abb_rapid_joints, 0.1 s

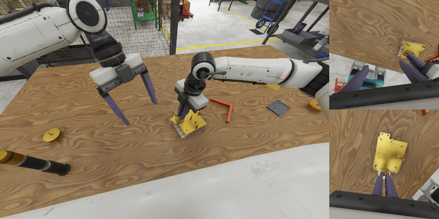R joints 79 46 -87 115 -97 82 139, 405 -150 109, 1 12 -99, -94 -33 -5, 9. L joints 92 24 -81 96 112 -92 -74, 379 18 238, -27 -21 -94, 53 -85 4, 110. Torso joints 353. Base. Head -12 54. Camera 142 -15 553, 58 -12 -81, -21 -98 0
T_ROB_R: MoveAbsJ [79.3,46.5,-87.2,115.4,-97.1,82.0,139.1], vmax, fine, tool0;
T_ROB_R: g_MoveTo 8.7;
T_ROB_L: MoveAbsJ [91.7,23.9,-80.7,96.0,111.7,-92.3,-73.9], vmax, fine, tool0;
T_ROB_L: g_MoveTo 110.4;
Set_torso [353.2];
Set_base [0.0,0.0,0.0];
Set_head [-11.9,53.9];

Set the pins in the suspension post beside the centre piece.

T_ROB_R: MoveAbsJ [79.3,43.4,-89.5,114.3,-99.7,85.4,145.9], vmax, fine, tool0;
T_ROB_R: g_MoveTo 0.0;
T_ROB_L: MoveAbsJ [92.3,22.1,-81.0,93.6,112.6,-94.9,-75.5], vmax, fine, tool0;
